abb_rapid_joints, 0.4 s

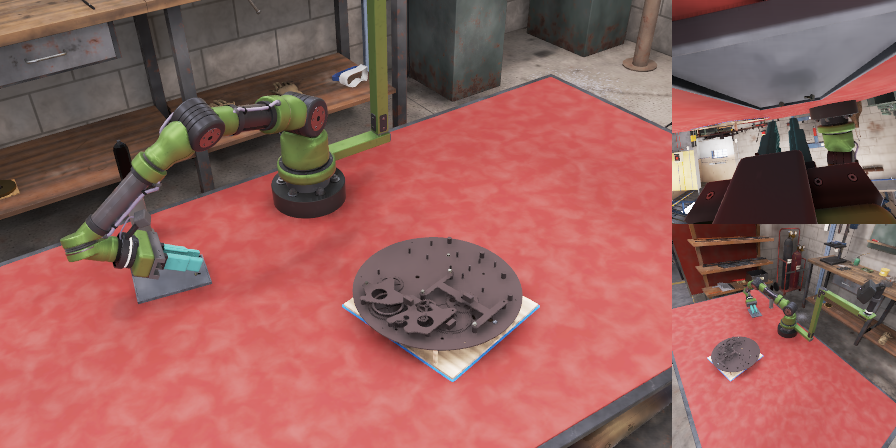R joints 62 64 -29 74 -25 146 -60, 123 -326 44, 13 87 -48, -99 14 0, 17. Camera 1238 -579 917, -72 37 -59, 50 87 -6
MoveAbsJ [62.3,64.3,-29.1,74.1,-25.3,146.4,-59.8], vmax, fine, tool0;
g_MoveTo 17.2;

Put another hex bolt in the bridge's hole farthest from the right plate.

MoveAbsJ [62.3,66.4,-30.7,72.5,-25.2,148.5,-62.0], vmax, fine, tool0;
